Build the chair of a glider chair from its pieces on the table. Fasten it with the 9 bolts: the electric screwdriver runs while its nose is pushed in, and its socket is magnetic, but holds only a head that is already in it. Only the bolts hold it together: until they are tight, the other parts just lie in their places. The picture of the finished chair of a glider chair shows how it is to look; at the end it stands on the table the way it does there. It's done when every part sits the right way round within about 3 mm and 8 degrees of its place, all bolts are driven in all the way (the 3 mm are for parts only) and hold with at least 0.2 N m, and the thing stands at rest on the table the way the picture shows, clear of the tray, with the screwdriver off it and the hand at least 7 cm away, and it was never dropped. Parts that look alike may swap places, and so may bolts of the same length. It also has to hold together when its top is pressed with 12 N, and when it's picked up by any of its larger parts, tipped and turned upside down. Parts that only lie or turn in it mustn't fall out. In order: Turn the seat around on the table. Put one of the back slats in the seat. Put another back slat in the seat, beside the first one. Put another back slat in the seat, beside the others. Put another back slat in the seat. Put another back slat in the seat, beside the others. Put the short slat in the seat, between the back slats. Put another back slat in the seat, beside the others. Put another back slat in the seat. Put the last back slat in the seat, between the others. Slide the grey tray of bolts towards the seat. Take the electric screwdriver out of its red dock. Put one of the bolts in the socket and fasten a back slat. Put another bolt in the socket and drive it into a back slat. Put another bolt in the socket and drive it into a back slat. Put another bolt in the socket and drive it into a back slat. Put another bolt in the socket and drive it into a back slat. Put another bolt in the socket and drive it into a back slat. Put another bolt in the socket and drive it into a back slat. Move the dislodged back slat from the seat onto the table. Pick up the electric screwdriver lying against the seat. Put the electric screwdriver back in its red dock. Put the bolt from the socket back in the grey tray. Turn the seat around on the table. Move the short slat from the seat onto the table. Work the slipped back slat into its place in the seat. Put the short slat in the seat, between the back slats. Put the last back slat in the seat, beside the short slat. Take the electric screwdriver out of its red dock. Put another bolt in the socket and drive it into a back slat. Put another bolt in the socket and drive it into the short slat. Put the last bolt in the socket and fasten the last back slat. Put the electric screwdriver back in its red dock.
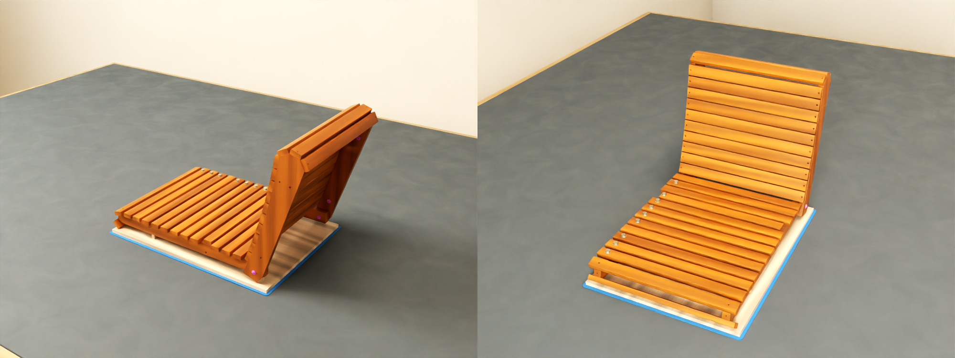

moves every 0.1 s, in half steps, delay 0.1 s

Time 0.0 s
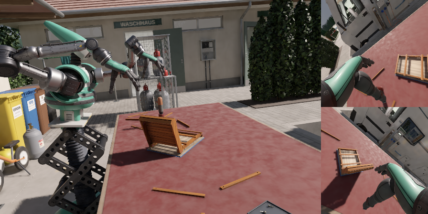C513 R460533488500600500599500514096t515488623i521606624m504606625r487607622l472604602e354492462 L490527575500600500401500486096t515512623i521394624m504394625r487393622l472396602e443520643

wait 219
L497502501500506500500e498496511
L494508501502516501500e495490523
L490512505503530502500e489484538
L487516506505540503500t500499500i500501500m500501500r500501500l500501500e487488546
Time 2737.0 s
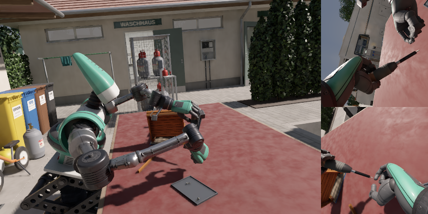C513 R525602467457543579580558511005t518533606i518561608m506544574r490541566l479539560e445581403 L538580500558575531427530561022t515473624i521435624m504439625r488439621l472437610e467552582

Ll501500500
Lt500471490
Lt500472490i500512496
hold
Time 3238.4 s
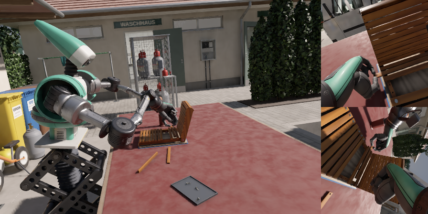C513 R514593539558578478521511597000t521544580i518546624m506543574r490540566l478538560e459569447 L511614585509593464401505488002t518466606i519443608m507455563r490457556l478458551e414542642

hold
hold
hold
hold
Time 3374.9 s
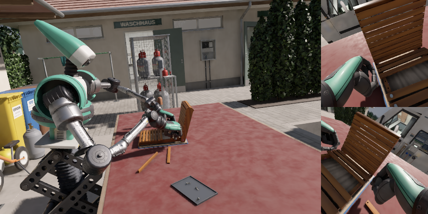C513 R513610526513595529592477533000t521544580i518548625m506543574r490540566l478538560e435590437 L509616583507592463400505494000t517459605i520451607m506455562r490457555l478458551e413544642

R497488483
R494482477502506504500
R490480475505512508500
R490478472507516512500
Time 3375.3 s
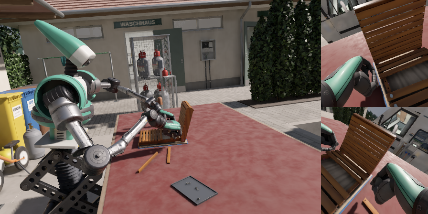C513 R512607523512595529593479530000t521544580i518548625m506543574r490540566l478538560e434589435 L509616583507592463400505494000t517459605i520451607m506455562r490457555l478458551e413544642

R489478473507518512500
R488478478508520513500
R484482480509524515500
R483484482511526517500
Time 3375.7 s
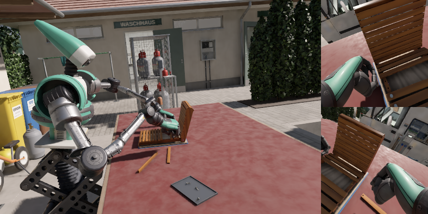C513 R509603518509594533597485516000t521544580i518548625m506543574r490540566l478538560e432589433 L509616583507592463400505494000t517459605i520451607m506455562r490457555l478458551e413544642

R482486484511526517500
R485486483507518512500e498500496
R489484483503508507500
R496490488
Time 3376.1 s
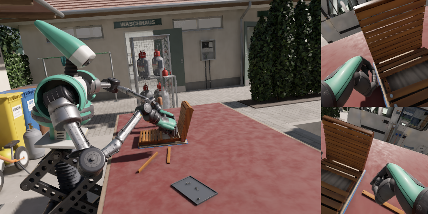C513 R506600515505592538600494501000t521544580i518548625m506543574r490540566l478538560e430590434 L509616583507592463400505494000t517459605i520451607m506455562r490457555l478458551e413544642

hold
hold
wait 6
Rt500500502i499503501
Rt499499515i498517504
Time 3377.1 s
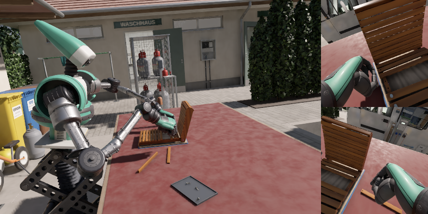C513 R506599514505592538600495501000t521544580i518548625m506543574r490540566l478538560e431590432 L509616583507592463400505494000t517459605i520451607m506455562r490457555l478458551e413544642

Rt497483537i497535504
Rt494455541i498544501
Rt495446526i500539496l501501500
Ri501523496
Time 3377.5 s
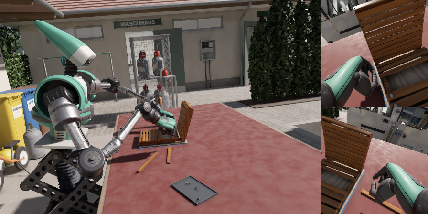C513 R506599514505592538600495501017t518530616i515579629m506543574r490540566l478538560e431590432 L509616583507592463400505494000t517459605i520451607m506455562r490457555l478458551e413544642

Rt499483499i500515496
Rt500495499
Rt500498500
hold
